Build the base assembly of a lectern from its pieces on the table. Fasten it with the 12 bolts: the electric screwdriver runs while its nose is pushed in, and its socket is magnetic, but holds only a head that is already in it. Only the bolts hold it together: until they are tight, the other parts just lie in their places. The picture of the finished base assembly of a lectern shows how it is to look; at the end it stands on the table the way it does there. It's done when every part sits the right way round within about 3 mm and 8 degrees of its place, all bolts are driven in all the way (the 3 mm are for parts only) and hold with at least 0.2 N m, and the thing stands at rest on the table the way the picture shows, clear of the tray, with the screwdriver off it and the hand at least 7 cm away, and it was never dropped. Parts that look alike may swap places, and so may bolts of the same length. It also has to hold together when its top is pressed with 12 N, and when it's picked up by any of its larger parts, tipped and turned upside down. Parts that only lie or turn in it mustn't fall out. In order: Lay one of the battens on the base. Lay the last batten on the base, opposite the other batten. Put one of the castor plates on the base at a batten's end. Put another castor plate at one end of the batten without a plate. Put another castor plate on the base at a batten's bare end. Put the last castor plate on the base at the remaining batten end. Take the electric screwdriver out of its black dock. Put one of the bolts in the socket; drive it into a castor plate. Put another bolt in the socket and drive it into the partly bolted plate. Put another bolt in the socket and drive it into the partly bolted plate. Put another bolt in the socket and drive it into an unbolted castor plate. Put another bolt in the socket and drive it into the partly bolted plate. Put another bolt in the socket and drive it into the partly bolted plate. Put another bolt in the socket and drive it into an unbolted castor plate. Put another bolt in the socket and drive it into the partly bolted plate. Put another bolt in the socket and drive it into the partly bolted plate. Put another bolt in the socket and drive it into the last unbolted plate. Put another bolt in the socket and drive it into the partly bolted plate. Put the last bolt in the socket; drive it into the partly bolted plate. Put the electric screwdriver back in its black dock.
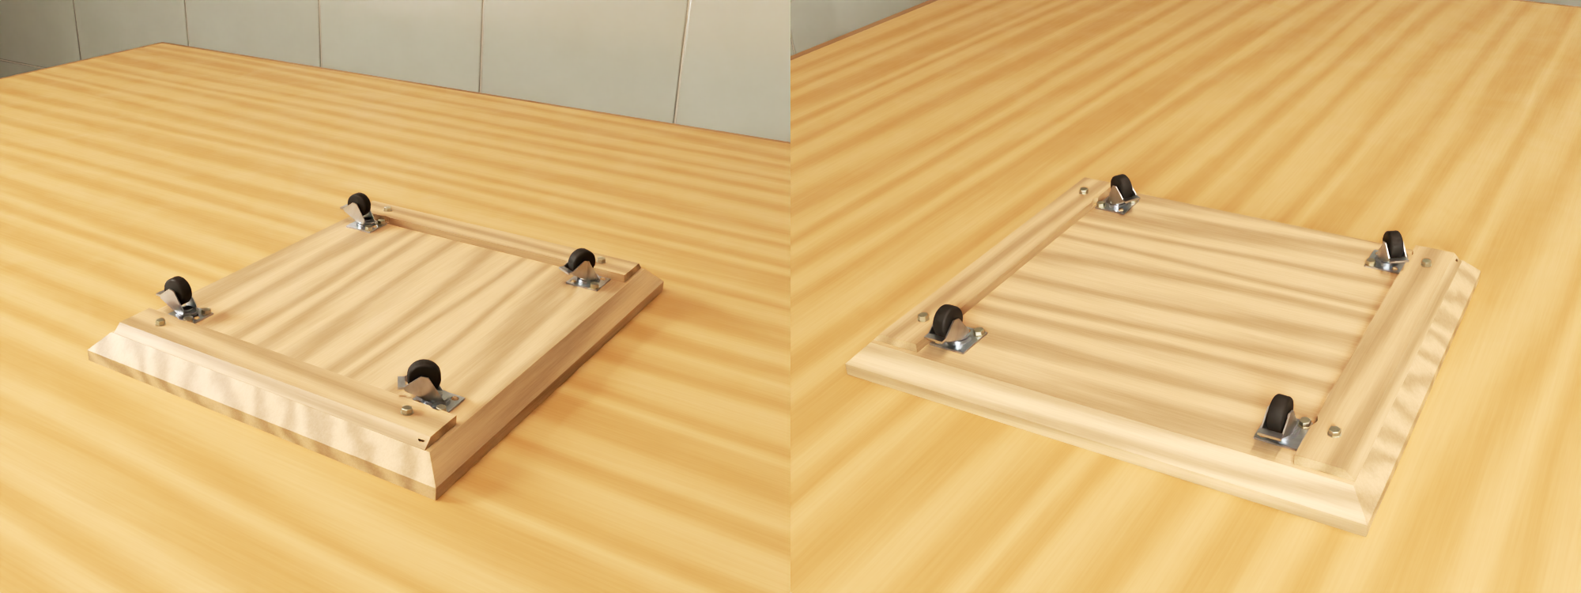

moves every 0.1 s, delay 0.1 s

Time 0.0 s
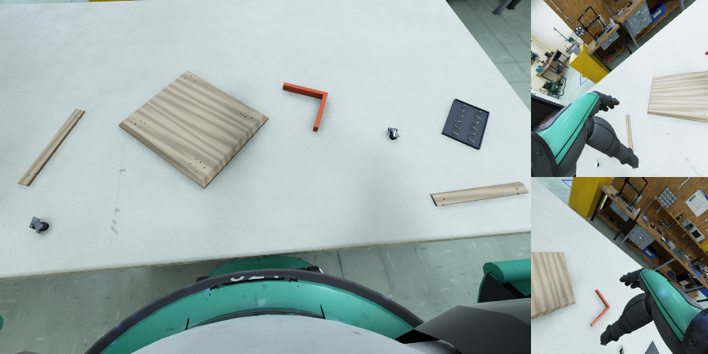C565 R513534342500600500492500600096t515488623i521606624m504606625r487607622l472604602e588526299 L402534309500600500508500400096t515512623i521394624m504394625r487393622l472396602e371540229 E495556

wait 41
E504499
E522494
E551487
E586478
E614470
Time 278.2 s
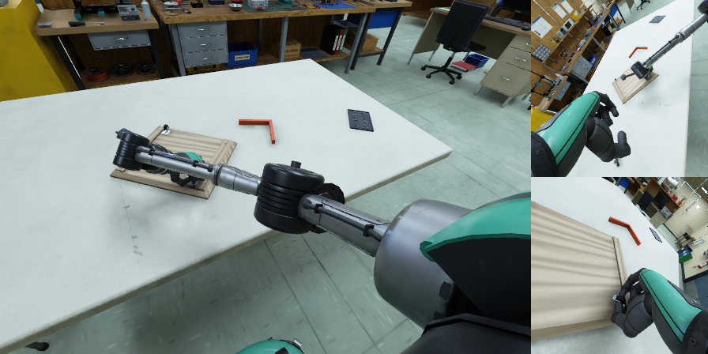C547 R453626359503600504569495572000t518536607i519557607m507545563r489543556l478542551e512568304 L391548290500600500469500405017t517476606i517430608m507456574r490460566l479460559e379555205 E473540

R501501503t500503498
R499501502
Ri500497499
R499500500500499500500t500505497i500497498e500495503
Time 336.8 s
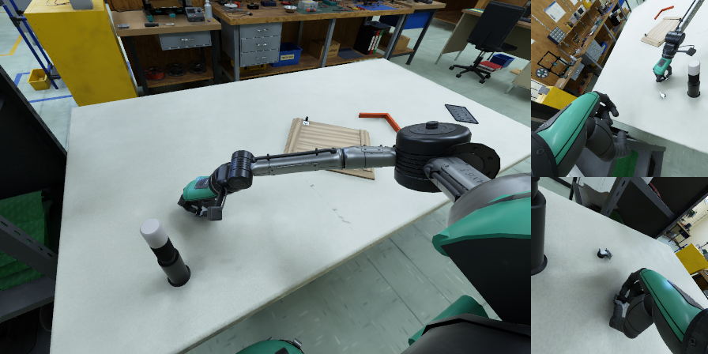C547 R463631335495600501403495525004t518532605i518561606m506543572r490540564l479539558e568557317 L391548290500600500469500405017t517476606i517430608m507456574r490460566l479460559e379554205 E473540

Rt500504499m500500497r500500497l501501497
Rt500503499i500497499m500500497r500500497
Rt500503499m500500497l500500498
Rt500503499i500496499m500500497r500500497l500500498
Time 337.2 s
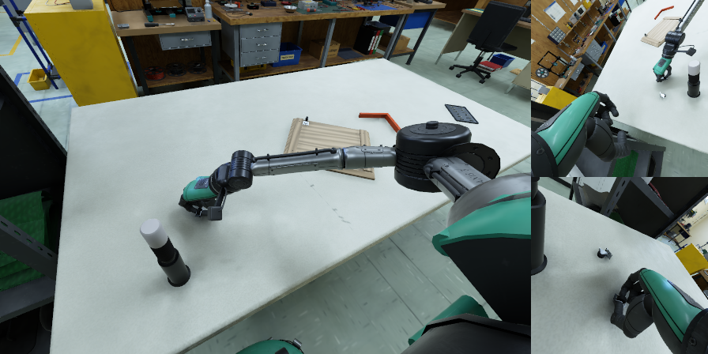C547 R463631335495600501403495525001t518535605i518559606m506543568r490540561l479540555e568557317 L391548290500600500469500405017t517476606i517430608m507456574r490460566l479460559e379554205 E473540

Rt500504499m500500497l500500498
Ri501495499m500500497r500501497l500501498
Rt500505499l500501498
Rm500501498
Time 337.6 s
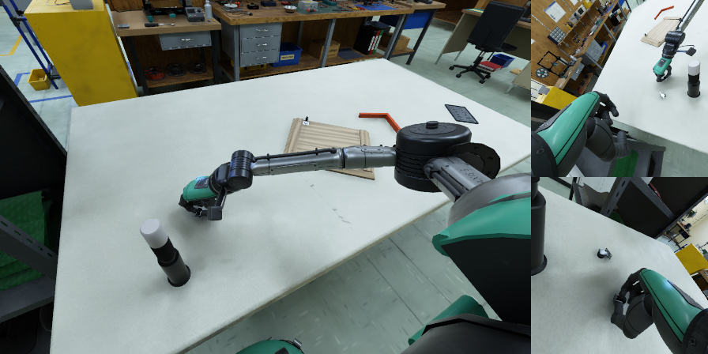C547 R463631335495600502403495525001t518535605i519559607m506543565r491541558l479541552e568557317 L391548290500600500469500405017t517476606i517430608m507456574r490460566l479460559e379555205 E473540

Rt500505498i501495498r499501498l500501499
Rl500501499
Rm500501499r499501499
Rr500502499
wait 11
Rt501505498
hold
hold
hold
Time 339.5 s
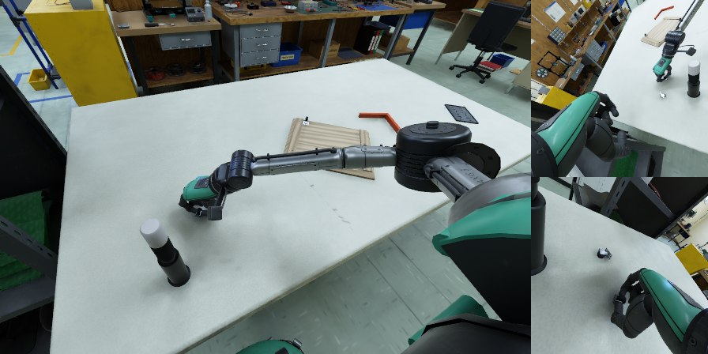C547 R463631335495600502403495525001t518536605i519559607m506545563r490543556l478542551e568557317 L391548290500600500469500405017t517476606i517430608m507456574r490460566l479460559e379554205 E473540

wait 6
R500498500
R500496500
R500492500i501494497
R499488499
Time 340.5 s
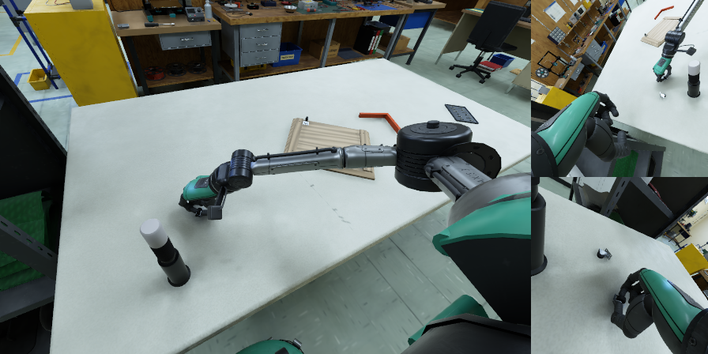C547 R463630335495600501403495525001t518536606i519559607m506545563r490543556l478542551e568556317 L391548290500600500469500405017t517476606i517430608m507456574r490460566l479460559e379554205 E473540

R500483500
R502480502500502500500
R509480508500509500500e511490499
R518484514500518500500
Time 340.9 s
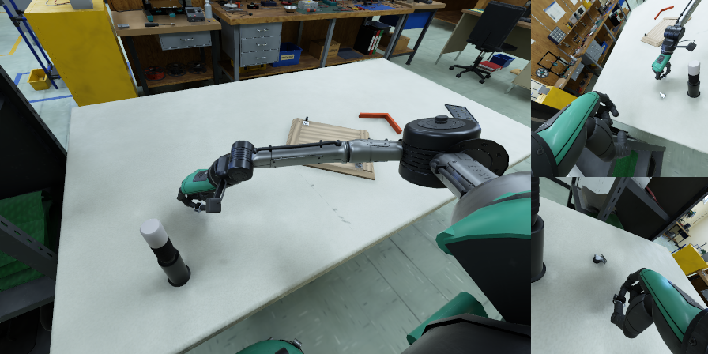C547 R463622335495600502404495527001t518535606i519559607m506545563r490543556l478542551e571553317 L391548290500600500469500405017t517476606i517430608m507456574r490460566l479460559e379554205 E473540

R523489518500523500500
R526496520500525500500
R526498522500526500500
R525499523500526500500
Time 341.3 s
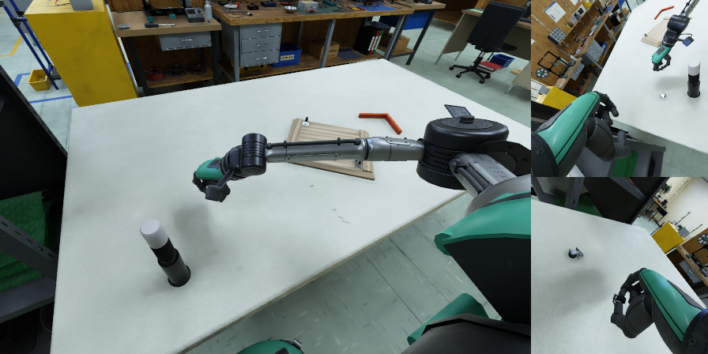C547 R474619344496600503419495559001t518535606i519559607m506545563r490543556l478542551e579553314 L391548290500600500469500405017t517476606i517430608m507456574r490460566l479460559e379555205 E473540

R525499523500526500500
R525498522500525500500e506498497
R525498522500525499500
R525498521500526499500
